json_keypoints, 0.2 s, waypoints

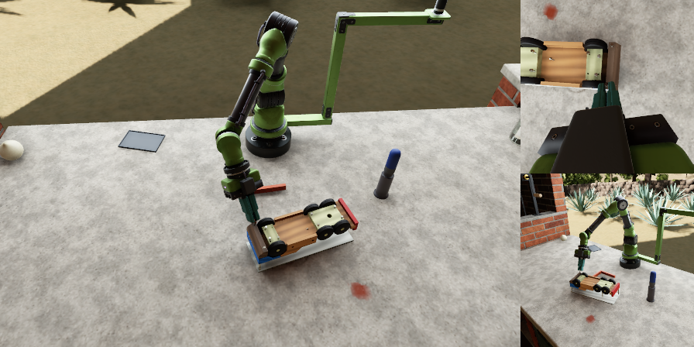R 435 -83 880, 48 25 -84, 49 -87 2, 6. Camera 1060 -115 1685, -70 6 -71, 7 100 1
{"arm": {"points": [376.4, -113.7, 980.0, 428.2, -72.0, 879.3, 441.0, -94.6, 879.8]}}

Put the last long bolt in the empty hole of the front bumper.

{"arm": {"points": [376.4, -113.5, 980.1, 429.8, -74.2, 879.5, 439.7, -91.6, 880.0]}}
